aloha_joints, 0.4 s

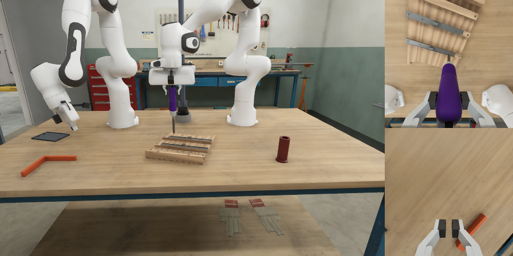R joints -30 1 5 159 32 33 -8, 375 -487 855, -1 33 -94, 73 64 22, 9. L joints 18 -4 38 137 3 46 53, 335 -44 1002, 0 0 -100, 0 -100 0, 33. Camera 1343 5 1186, -94 4 -33, 4 100 0
[0.308, -0.069, 0.663, 2.385, 0.061, 0.809, 0.928, 0.41, -0.524, 0.021, 0.080, 2.775, 0.563, 0.581, -0.133, 0.11]

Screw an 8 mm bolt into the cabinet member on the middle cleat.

[0.308, -0.070, 0.663, 2.384, 0.062, 0.812, 0.927, 0.00, -0.627, 0.061, -0.047, 2.776, 0.340, 0.470, -0.320, 0.12]
